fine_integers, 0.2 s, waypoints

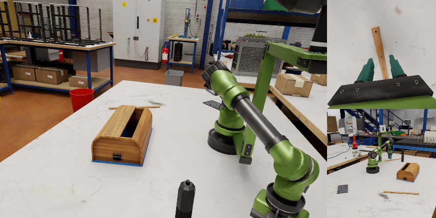R -38 510 40, 0 0 -100, -85 53 0, 44. Camera 163 890 493, 14 -92 -37, -98 -18 7
-3833,51041,4012,15237,-27438,28,4440

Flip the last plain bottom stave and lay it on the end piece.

-3883,51033,3512,15238,-27437,28,3040
